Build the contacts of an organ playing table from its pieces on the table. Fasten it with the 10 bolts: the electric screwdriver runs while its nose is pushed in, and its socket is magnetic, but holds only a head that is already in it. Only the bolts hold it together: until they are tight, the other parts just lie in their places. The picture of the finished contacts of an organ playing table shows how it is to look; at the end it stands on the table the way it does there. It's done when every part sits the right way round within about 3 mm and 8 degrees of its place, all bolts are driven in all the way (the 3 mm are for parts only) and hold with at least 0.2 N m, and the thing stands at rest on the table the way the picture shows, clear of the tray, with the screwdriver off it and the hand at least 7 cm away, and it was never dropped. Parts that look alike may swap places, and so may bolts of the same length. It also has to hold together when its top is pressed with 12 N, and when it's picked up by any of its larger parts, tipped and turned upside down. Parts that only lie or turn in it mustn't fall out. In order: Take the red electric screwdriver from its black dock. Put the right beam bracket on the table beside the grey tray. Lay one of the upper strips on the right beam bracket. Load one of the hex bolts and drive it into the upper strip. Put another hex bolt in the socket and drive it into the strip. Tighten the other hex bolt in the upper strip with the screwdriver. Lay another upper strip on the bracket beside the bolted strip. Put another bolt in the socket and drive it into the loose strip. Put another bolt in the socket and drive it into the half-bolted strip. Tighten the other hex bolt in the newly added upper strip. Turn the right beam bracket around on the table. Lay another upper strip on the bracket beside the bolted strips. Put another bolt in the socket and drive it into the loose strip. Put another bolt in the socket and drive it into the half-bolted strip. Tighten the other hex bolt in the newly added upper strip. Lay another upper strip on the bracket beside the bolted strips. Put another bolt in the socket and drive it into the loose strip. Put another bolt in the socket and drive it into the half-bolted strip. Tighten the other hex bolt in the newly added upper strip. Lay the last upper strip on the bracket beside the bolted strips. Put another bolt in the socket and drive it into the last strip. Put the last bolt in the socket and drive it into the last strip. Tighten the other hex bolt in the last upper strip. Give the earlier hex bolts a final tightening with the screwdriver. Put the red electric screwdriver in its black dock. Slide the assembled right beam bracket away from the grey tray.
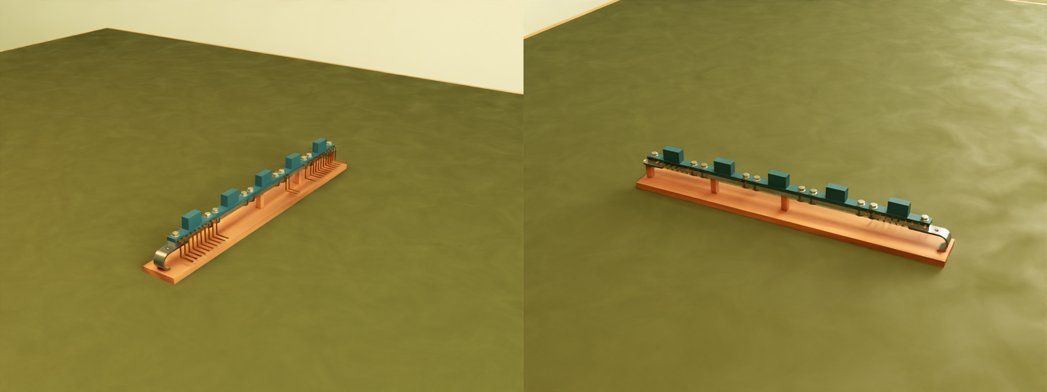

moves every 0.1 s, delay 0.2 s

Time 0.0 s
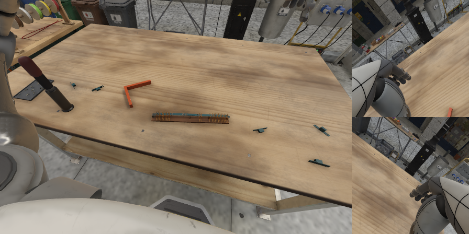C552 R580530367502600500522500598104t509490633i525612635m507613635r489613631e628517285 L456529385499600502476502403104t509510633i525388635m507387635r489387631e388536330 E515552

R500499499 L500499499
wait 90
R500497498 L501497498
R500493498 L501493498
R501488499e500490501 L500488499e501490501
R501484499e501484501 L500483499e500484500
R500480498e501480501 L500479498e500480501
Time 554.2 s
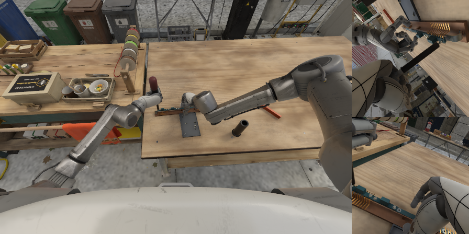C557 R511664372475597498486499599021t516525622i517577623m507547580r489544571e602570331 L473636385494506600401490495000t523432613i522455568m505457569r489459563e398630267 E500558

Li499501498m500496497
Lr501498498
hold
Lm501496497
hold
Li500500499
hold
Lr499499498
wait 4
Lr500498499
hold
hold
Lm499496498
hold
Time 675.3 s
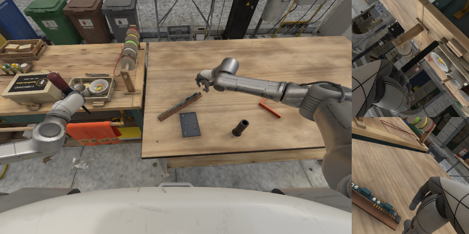C557 R539655403501600501438500578011t517532622i518570623m507547580r489543571e612583319 L388611356431507572428491431000t524431612i522455568m506457569r489459563e347560254 E500558

Li500501499
hold
hold
Lr500499498
Li500501499
hold
hold
hold
hold
Lr501499498
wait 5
R501496499e499495503 Lr499499499
R501492499
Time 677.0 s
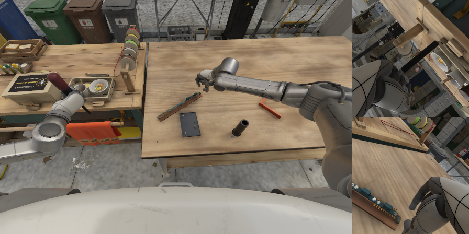C557 R539655403501600501438500578011t517532622i518570623m507547580r489543571e612583319 L388611356431507572428491431000t524431612i522455568m506457569r490459563e347560254 E500558

R500484499 Li501500499m500496498
R501476499
R501468499 Lr500499498
R501465499 Li500501500
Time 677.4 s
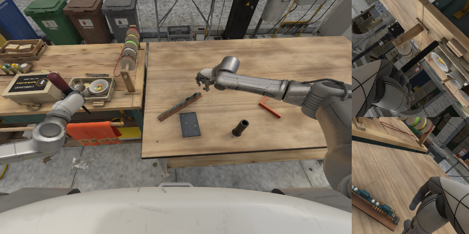C557 R539652403501600502438500578011t517532622i518570623m507547580r489543571e613580320 L388612356431507572428491431000t524431612i522455568m506457569r489459563e347561254 E500558

R501471498
R500479498 Li499501500m500496499
R501489499
hold
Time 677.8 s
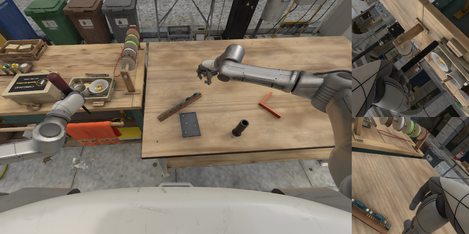C557 R539639403501600502438499578011t517532622i518570623m507547580r489543571e616573320 L388612356431506572428491431000t524431612i523455569m506457568r489459563e347561254 E500558

hold
hold
hold
hold
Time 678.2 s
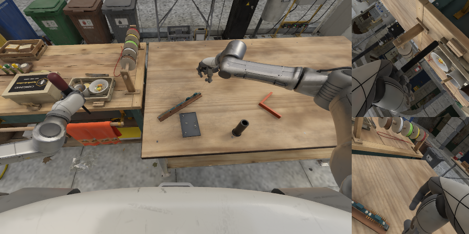C557 R539636403501600501438500578011t517532622i518570623m507547580r489543571e617571321 L388612356431507572428491431000t524431612i522455569m506457569r489459563e347561254 E500558

hold
L501497499
L501493499
L502490499
L502489498
L501492498i500501499
L500495499
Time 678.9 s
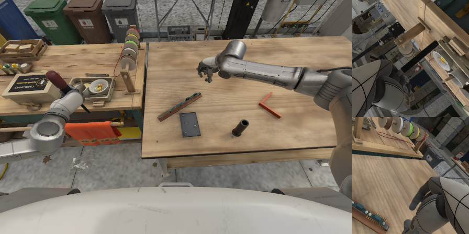C557 R539636403501600501438500578011t517532622i518570623m507547580r489543571e617571321 L388609356431507572428491431000t524431612i522455569m506457569r489459563e347559254 E500558

hold
L501498499r500498499
hold
hold
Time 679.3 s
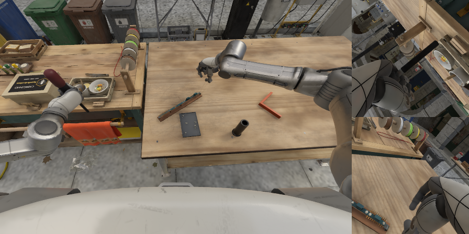C557 R539636403501600501438500578011t517532622i518570623m507547580r489543571e617571321 L388608356431507572428491431000t524431612i522455568m506457569r489459563e346557254 E500558

hold
Lm500496499
B500498500
Lr500499498 B500494501
B499489502
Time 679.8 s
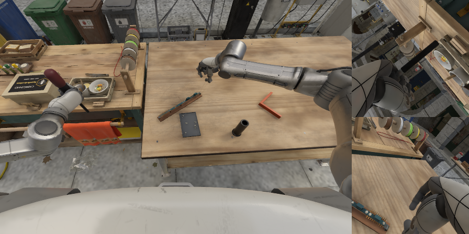C557 R539636403501600501438500578011t517532622i518570623m507547580r489543571e617571321 L388608356431507572428491431000t524431612i522455568m506457569r489459564e346557254 E500558

B499485502
B499480502
B499476503
Li499500499 B499471504
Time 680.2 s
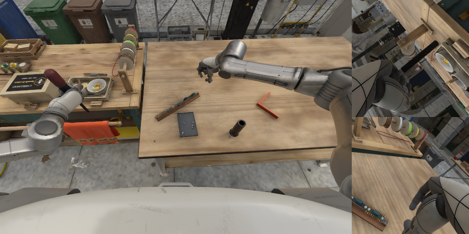C559 R540637394502600501438500579011t517532622i518570623m507547580r489543571e616572312 L388609348431507572427491432000t524431612i522455568m506457569r489459563e346558246 E500558

B499467504
B499463505
B498459505
B498455506
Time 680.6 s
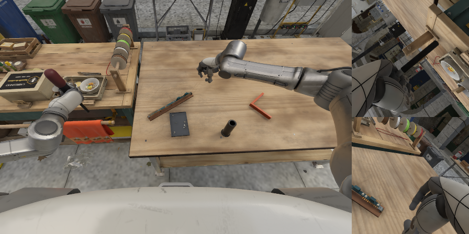C558 R540636398502600501437500578011t517532622i518570623m507547580r489543571e617571316 L389608349430507571428491431000t524431612i522454568m506457569r489459563e347557247 E500558

Lr499499498 B498452506
B498448507
Li500501499 B498444507
B498441507
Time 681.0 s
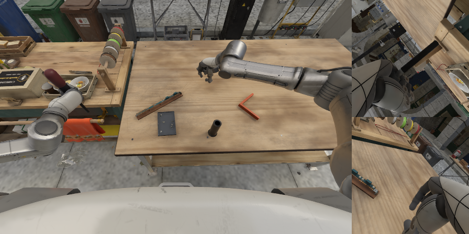C558 R542638398502600501438500578011t517532622i518570623m507547580r489543571e617573315 L391610351431507572428491432000t524431612i522454568m506457569r489459563e346559249 E500558

Lr500499498 B498439508
B498437508
Li500501500 B497434508
B497432509
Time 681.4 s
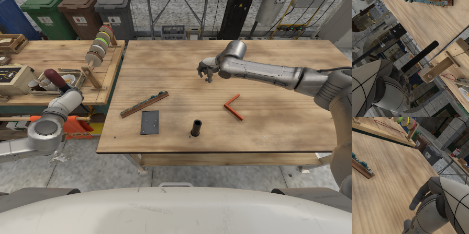C559 R540639395501600501438500578011t517532622i518570623m507547580r489543571e614574313 L388610347431507572428491431000t524431612i522455568m506457569r489459563e344560246 E500558

B498430510
Lm499496499 B498428509
B497427509
B497426510
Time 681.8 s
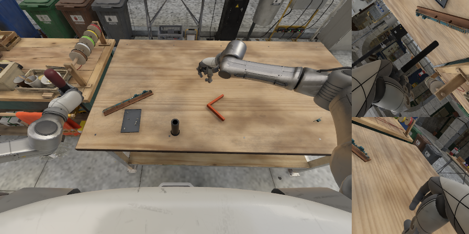C558 R539635395501600502438500579011t517532622i518570623m507547580r489543571e613570312 L387607348431506572428491432000t524431612i522455569m506457569r489459563e342556247 E500558

Li501501499r501499498 B497425510
B497425509
B497425509
Lm500496499r500499498 B498425510
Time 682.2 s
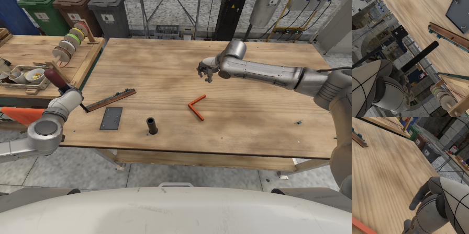C559 R541639391501600502437500578011t517532622i518570623m507547580r489543571e616574309 L390611342430507571429491430000t524431612i523455569m505457569r489459563e346560240 E500558

B498426510
Li499501499m501496499 B497427510
B497427509
B498428509
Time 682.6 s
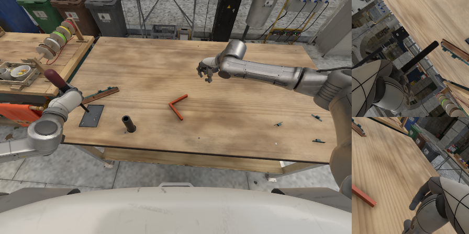C558 R539636398501600501438500578011t517532622i518570623m507547580r489543571e613570315 L388607350431507572428491431000t524431612i523455568m505457569r490459563e343557249 E500558

B498430509
Lr499499499 B497433509
B497434508
B498436508
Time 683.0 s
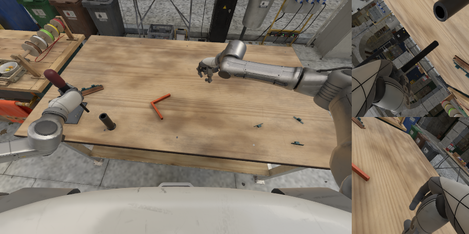C558 R543637399501600501438500578011t517532622i518570623m507547580r489543571e616572316 L391608352431506572428491431000t524431612i522455568m506457569r490459563e345558250 E500558

B498439508
Lm499497499 B497443508
B498446507
B498448506
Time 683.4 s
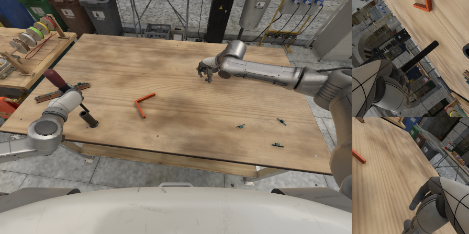C558 R540637399501600501438500578011t517532622i518570623m507547580r489543571e615571316 L389608351430506572428491431000t524431612i522455568m506457569r489459563e344557249 E500558

B498452506
B498456506
Li500500499m500496499 B499460505
B499463505
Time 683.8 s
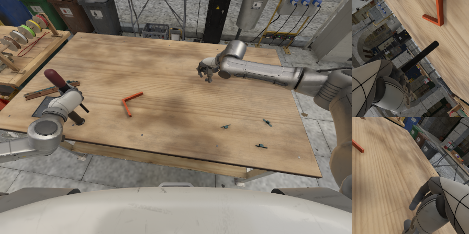C558 R540637398501600501438500578011t517532622i518570623m507547580r489543571e615571315 L388608351431506572428491431000t524431612i522455568m505457569r489459563e344558250 E500558

B499468504
B499472504
B499477503
Li499501500 B499481502
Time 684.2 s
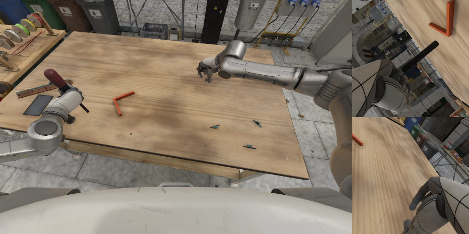C558 R535636402501600501437500578011t517532622i518570623m507547580r489543571e612571320 L384608353430506571428491431000t524431612i522455568m506457569r489459563e342557251 E500558

B499486502
Lr501498498 B499490502
B500495501
hold
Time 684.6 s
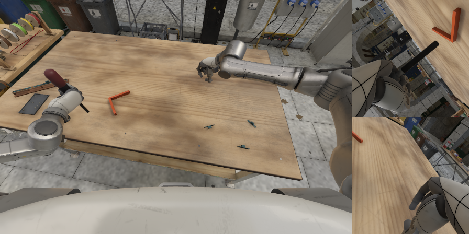C558 R543637395501600501437500578011t517532622i518570623m507547580r489543571e620571313 L392608346430506571429491431000t524431612i522455569m506457569r489459563e350558244 E500558

Lm501496499
Li500500499
Lr499499498
hold
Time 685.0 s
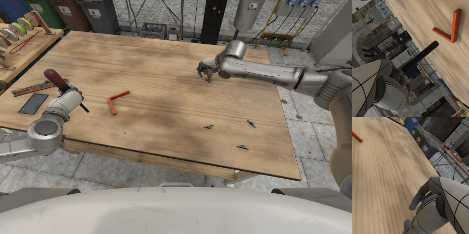C558 R542637395501600501437500578011t517532622i518570623m507547580r489543571e621571313 L391608346430507571429491431000t524431612i522455569m506457569r490459563e351558244 E500558

hold
Li501501500
Lm499496499
hold
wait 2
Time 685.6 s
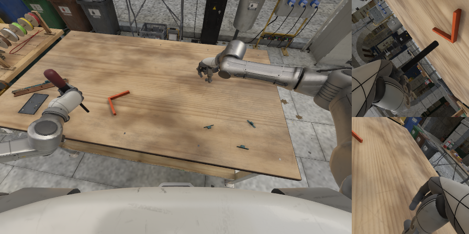C558 R542637395501600501437500578011t517532622i518570623m507547580r489543571e621571313 L391608346430507571429491431000t524431612i523455569m506457569r489459563e351558244 E500558

Li499501499
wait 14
Lm501496499
hold
hold
hold
Lr500499499
Lm499496499
hold
hold
hold
hold
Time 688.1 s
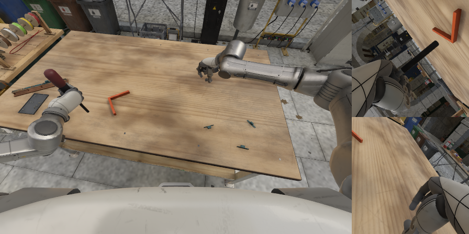C558 R542637395501600501437500578011t517532622i518570623m507547580r489543571e621571313 L391608346430507571429491431000t524431612i522455568m506457569r489459563e351558244 E500558

hold
Lr500499498
hold
hold
Li500500499
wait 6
Li500501500
hold
hold
hold
hold
hold
Lm501497498
hold
hold
hold
hold
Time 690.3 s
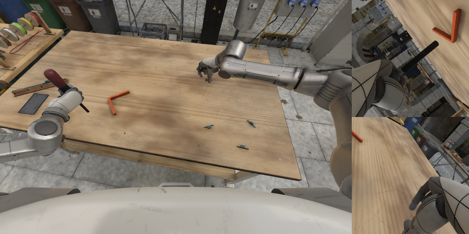C558 R542637395501600501437500578011t517532622i518570623m507547580r489543571e621571313 L391608346430507571429491431000t524431612i522455569m506457568r489460563e351558244 E500558

Lm499496499
hold
hold
Li500501499
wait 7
Lr499498498
Li499500499
hold
Lr500498499
hold
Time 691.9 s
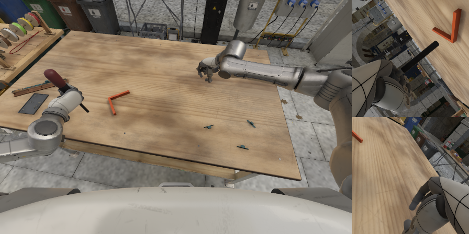C558 R542637395501600501437500578011t517532622i518570623m507547580r489543571e621571313 L391608346430507571429491431000t524431612i522455568m506457569r489459563e351558244 E500558

Lm500496499
hold
R505500496500496500500t500502500i500499500 Lr500499498
R511501491500491500500t500505499i500496499m500500498r500500498
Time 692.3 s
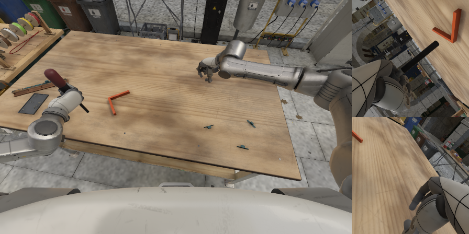C558 R542637395501600501437500578011t517532622i518570623m507547580r489543571e621571313 L391608346430507571429491431000t524431612i522455568m506457569r489459563e351558244 E500558

R521503484500484500500t501508498i501493497m500500496r500500497 Li500501500
R532506476500477501500t500499500i500499500m500500501r501500500
R539508471500474501500r500500502
R543509468499473500500i499504502m500500502r500500502
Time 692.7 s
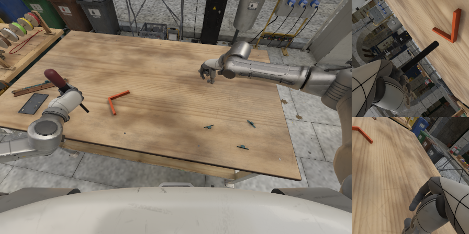C558 R547638392502600502427500568005t517536621i518567622m507547578r489543570e625568311 L391608346430507571428491431000t524431612i522455568m506457569r489459563e351557244 E500558

R544510467499473500500m500500501 Li501501499
R543510466499474500500
R542510466498474500500
R543511466498474500500
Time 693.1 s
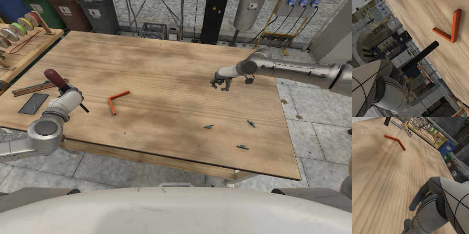C558 R564642379501600503406499535009t517533622i518569624m507547580r489543571e635561303 L391608346430506571428491431000t524431612i522455569m506457569r489459563e351558244 E500558

R543512467498474501500
R542513466498474500500 Li499501499r500499498
R542515467499474500500
R542516468499474500500e504504493
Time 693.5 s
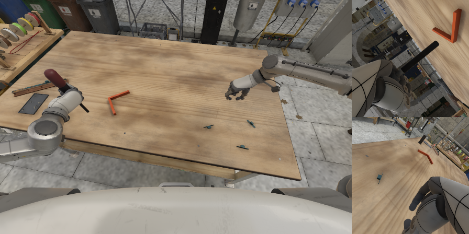C558 R582647365499600503400499497009t517533622i518569624m507547580r489543571e642563294 L391608346430507571428491431000t524431612i523455568m506457569r489459563e351558244 E500558

R540518469498475499500
R536519472498476499500 Li500500499
R527517478499481499500
R518514485499487499500
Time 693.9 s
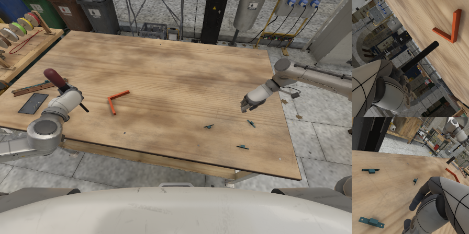C558 R600653352498600502408499460009t517533622i518569624m507547580r489543571e645564290 L391607346430507571428491431000t524431612i522455568m506457569r489459563e351557244 E500558

R510509492499493499500
hold
hold
hold
